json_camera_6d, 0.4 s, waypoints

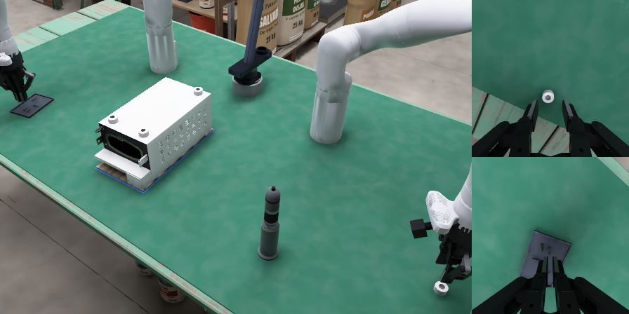R -666 -195 1398, 0 76 65, -100 -3 3, 7. L 418 215 898, -2 75 66, 13 -65 75, 39. Camera 826, 1 -76 -65
{"right": {"position": [-0.666, -0.195, 1.398], "rotation": [-0.046, 0.652, -0.757, -0.999, -0.031, 0.034], "gripper": 0.007}, "left": {"position": [0.418, 0.215, 0.898], "rotation": [-0.992, -0.096, 0.086, 0.127, -0.651, 0.748], "gripper": 0.039}}

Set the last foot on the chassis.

{"right": {"position": [-0.666, -0.195, 1.398], "rotation": [-0.046, 0.651, -0.758, -0.999, -0.031, 0.034], "gripper": 0.008}, "left": {"position": [0.422, 0.227, 0.898], "rotation": [-0.993, -0.081, 0.086, 0.118, -0.647, 0.753], "gripper": 0.038}}
